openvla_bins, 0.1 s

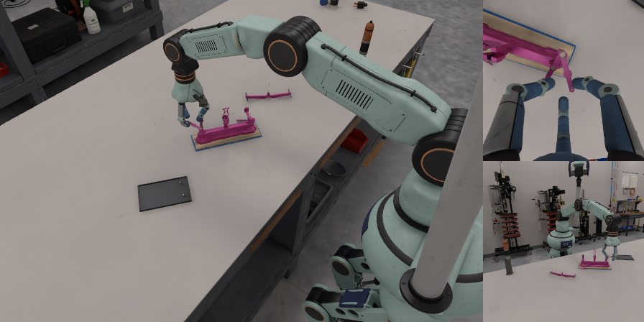R -162 -136 1163, 0 69 72, -99 9 -9, 32, tips 0 -24 147, 21 12 146, -20 12 146. Base. Camera 836, -1 -69 -73

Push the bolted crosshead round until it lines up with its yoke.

128 128 128 128 128 128 50 128 128 128 128 128 128 128 128 128 128 128 128
